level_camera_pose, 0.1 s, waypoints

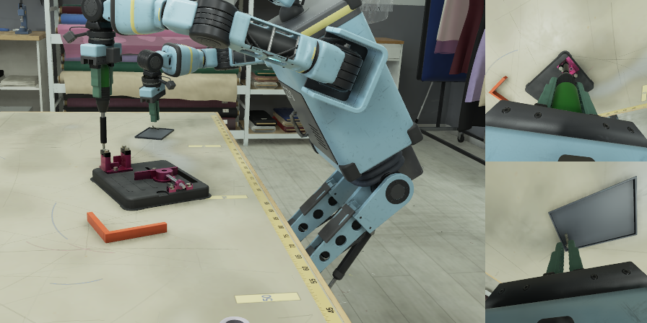R -299 440 2057, 6 99 13, -30 14 -94, 11. L -349 254 1480, -1 100 0, 38 0 92, 36. Base. Camera 488, 1 28 96, 100 -4 0
R425610764506599513470514406011 L413564620499600500538500592036 B500500500

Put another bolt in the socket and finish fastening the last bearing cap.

L413565620499600500538500592000
